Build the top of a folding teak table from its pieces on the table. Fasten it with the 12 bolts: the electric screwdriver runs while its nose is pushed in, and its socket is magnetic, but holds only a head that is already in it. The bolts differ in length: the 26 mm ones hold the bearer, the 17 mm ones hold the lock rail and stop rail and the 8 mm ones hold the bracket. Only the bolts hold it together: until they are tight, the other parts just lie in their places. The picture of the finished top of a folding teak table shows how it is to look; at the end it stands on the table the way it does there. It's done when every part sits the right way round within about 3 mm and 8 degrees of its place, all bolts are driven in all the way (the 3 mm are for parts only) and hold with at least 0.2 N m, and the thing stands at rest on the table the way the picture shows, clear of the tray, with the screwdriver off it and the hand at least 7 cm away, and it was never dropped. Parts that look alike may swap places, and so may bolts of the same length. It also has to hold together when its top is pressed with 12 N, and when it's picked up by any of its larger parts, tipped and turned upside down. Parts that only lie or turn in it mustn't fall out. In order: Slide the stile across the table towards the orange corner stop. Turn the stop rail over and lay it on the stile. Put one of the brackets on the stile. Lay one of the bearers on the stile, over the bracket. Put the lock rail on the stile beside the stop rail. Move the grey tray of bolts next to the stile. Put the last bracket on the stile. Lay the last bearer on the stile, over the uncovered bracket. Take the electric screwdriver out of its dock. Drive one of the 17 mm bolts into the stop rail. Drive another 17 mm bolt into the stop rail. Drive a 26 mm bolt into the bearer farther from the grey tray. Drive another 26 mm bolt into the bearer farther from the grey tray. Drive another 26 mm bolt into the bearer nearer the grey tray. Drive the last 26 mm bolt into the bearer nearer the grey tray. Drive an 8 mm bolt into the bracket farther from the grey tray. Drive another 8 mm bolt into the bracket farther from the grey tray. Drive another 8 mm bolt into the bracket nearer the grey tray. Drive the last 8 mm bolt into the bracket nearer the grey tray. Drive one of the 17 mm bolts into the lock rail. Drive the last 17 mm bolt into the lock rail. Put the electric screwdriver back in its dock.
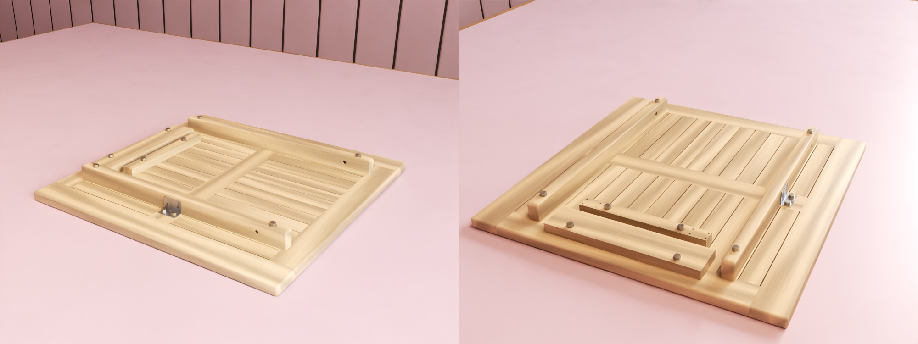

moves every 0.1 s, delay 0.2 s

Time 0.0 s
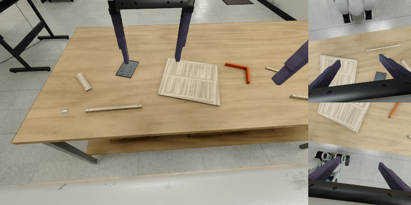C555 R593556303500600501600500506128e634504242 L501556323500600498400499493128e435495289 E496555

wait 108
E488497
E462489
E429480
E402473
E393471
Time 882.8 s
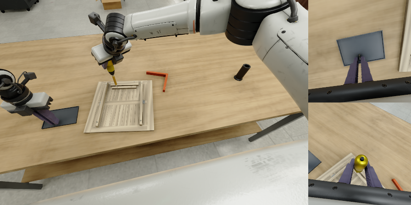C555 R449595367457578546574501567032e548523314 L390633313501600499599499514009e376555241 E488555

R500502499 L501502500500500500497
hold
R499500499 L500501500500500500497
R500499499 L500501500500500500497
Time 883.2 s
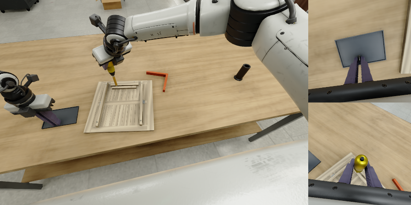C555 R450596367457578546574501567032e548524314 L390635313501600499599499514009e376556241 E488555

R501499500 L500501500500500500497
R502499501
R501499502
R499500501
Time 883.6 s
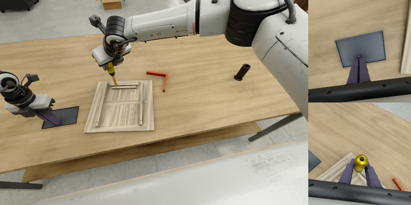C554 R450596367457578546574501567032e548524314 L390635313501600499599499514002e376556241 E488555

R498501500
R499502499
R500502499
hold
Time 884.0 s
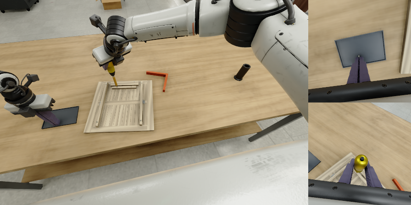C555 R449596367457578546574501567032e547524314 L390635313501600499599499514002e376556241 E488555

hold
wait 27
R500500500 L500497499
R500502500 L500487499
R500503499 L503477504502501499500
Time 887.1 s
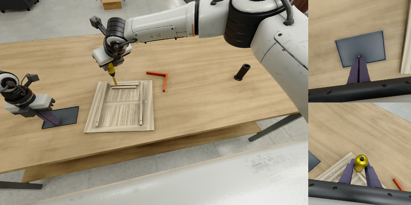C555 R449597367457578546574501567032e547524314 L390635313501600499599499514002e376556241 E488555

R499502498 L510473513507503498500
R500501498 L519478524513506497500
R502499499 L528488534520510495500
R503499500 L534496540524512494500
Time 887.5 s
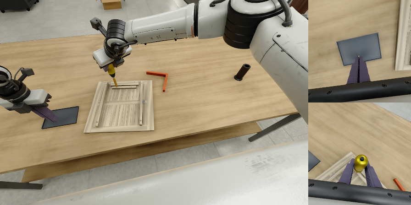C555 R449598367458578546574501567032e547525314 L392627315502600504599497512002e375553240 E488555

R501500502 L535497543526511495500
R499501502 L535496544527511496500
R498501501 L534495544527511497500
R498501499 L533495544528510498500
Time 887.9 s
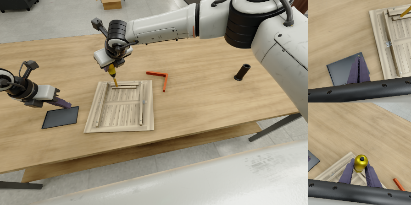C555 R450598367457578546574501567032e548525314 L405623332512593535599490495002e375555238 E488555

R500501497 L532495543528509499500
R501501497 L529496538526508500500
R502501499 L523500529520506501500
R502501501 L515508518513504501500
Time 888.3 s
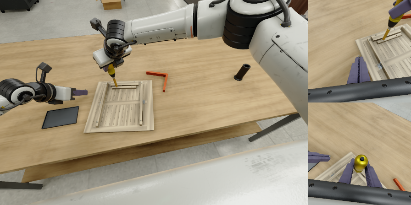C554 R449598367458578546574500567032e547525314 L420621351522572566597493476002e377562238 E488555

R500501502 L506516507507502500500
R498501502 L502520500
R498501500 L501518498
R499501499 L501514498e502504501
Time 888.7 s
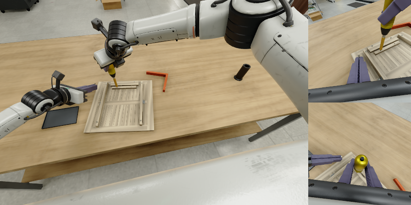C554 R450598367457578546574501567032e548525314 L426623360526557578595500469002e381570239 E488555

R501502499 L501509499
R501503500 L500505500
R501505500 L500504499
R500506500 L500504499
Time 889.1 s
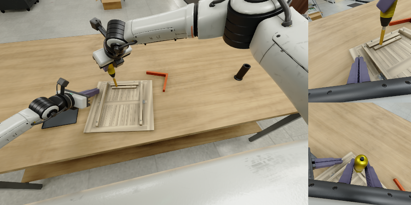C554 R449598367457578546574501567032e547525314 L427630359526556578595500469002e383572239 E488555

hold
hold
hold
R501504500
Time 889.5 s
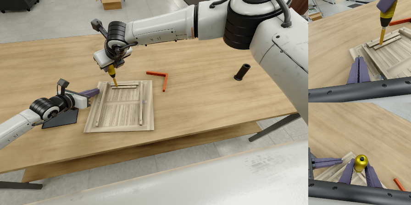C554 R449598367457578546574501567032e547525314 L427630359526556579595500469002e383572239 E488555

hold
hold
R500505501
hold
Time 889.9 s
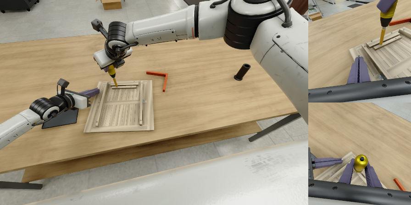C554 R450598367457577547574501567032e547525314 L427630359526556579595500469002e383572239 E488555

hold
R500504500
hold
hold
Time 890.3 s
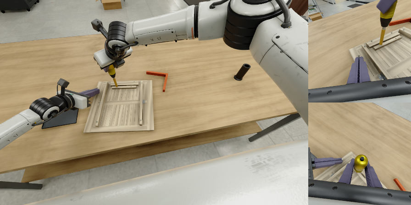C554 R449599367457578546574501567032e547526314 L427630359526556579595500469002e383572239 E488555

hold
hold
hold
hold
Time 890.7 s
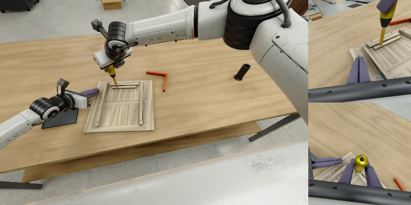C554 R449599367457578546574501567032e547526314 L427630359526556579595500469002e383572239 E488555

hold
hold
hold
hold
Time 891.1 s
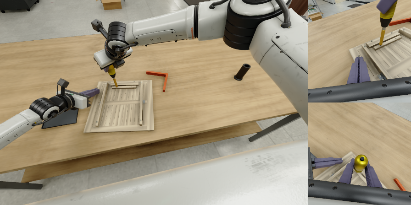C554 R449599367457578546574501567032e547526314 L427630359526556579595500469002e383572239 E488555

hold
hold
hold
hold
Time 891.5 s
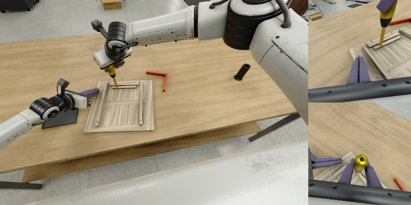C554 R449599367457578546574501567032e547526314 L427630359526556579595500469002e383572239 E488555

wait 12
R500504501
R500505501
hold
R500505500
R500506500
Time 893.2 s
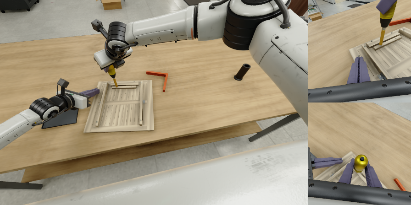C554 R449599367457578546574501567032e547526314 L427630359526556579595500469002e383572239 E488555

hold
hold
hold
hold
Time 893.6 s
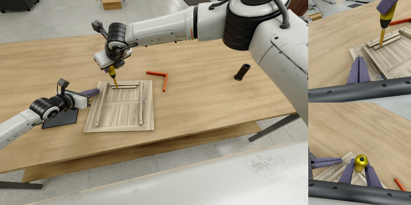C554 R449599367457578546574501567032e547526314 L427630359526556579595500469002e383572239 E488555

R500506501
hold
hold
R500505500
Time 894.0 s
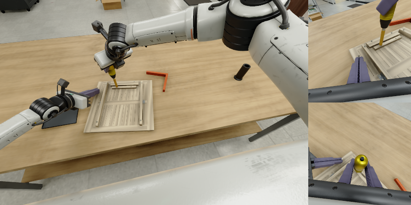C554 R449600367457578546574501567032e547526314 L427630359526556579595500469002e383572239 E488555

hold
R500506500
hold
hold
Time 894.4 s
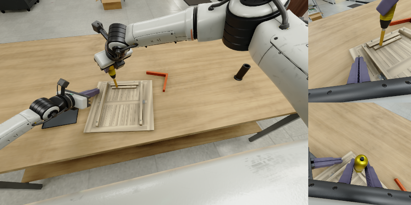C554 R449600367457578546574501567032e547526314 L427630359526556579595500469002e383572239 E488555

hold
hold
R500506501
hold
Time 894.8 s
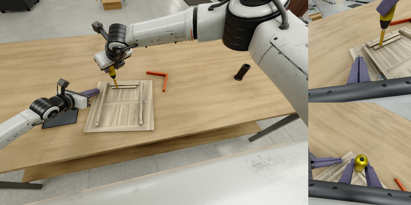C554 R449600367457578546574501567032e547526314 L427630359526556579595500469002e383572239 E488555

hold
R500506500
hold
hold
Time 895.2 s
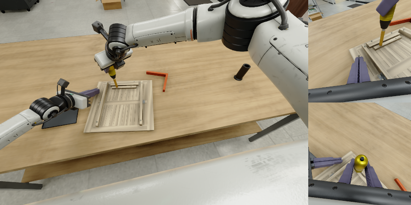C554 R449600367457578546574501567032e547527314 L427630359526556579595500469002e383572239 E488555

hold
hold
hold
hold
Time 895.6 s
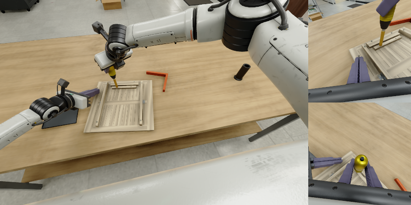C554 R449600367457578546574501567032e547527314 L427630359526556579595500469002e383572239 E488555

hold
hold
hold
Re503515501
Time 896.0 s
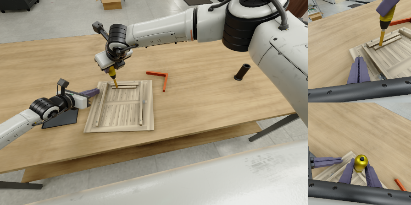C554 R449600367457578546574501567032e547527314 L427630359526556579595500469002e383572239 E488555

Le500500501
hold
hold
hold
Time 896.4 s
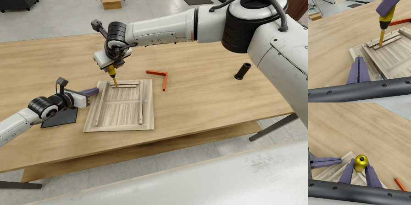C554 R449600367457578546574501567032e548529315 L427630359526556579595500469002e382573239 E488555

hold
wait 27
R500504500
R500501501
R500495501
